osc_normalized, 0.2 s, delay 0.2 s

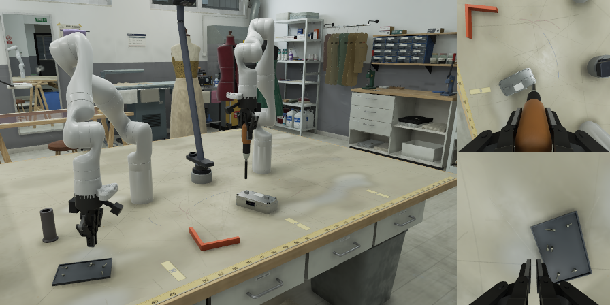R 407 -628 74, -2 -2 -100, 75 -66 0, 8. L 311 24 287, 1 -1 -100, -99 14 -1, 36. Camera 1424 -866 599, -78 56 -27, 58 81 0

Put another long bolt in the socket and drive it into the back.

[-0.006, -0.174, -0.032, -0.006, 0.003, -0.078, 0.80, 0.000, 0.000, 0.000, 0.000, 0.000, 0.000, 0.54]
